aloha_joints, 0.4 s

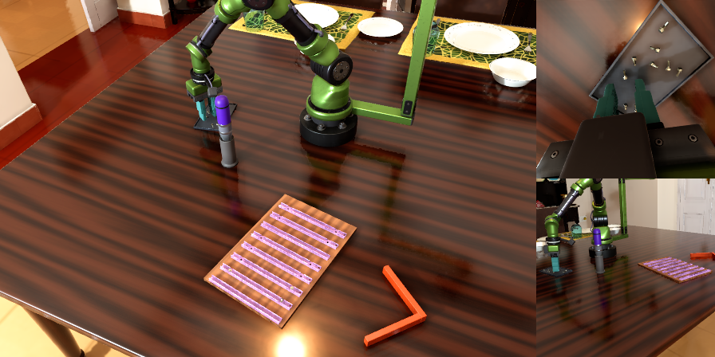R joints 34 36 -49 118 26 47 2, 89 -361 30, -3 -4 -100, -85 52 0, 26. Camera 1064 321 819, -66 -33 -68, -41 91 -4
[0.600, 0.622, -0.852, 2.068, 0.457, 0.822, 0.033, 0.28]

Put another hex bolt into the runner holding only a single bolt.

[0.606, 0.624, -0.837, 2.081, 0.466, 0.791, 0.008, 0.17]
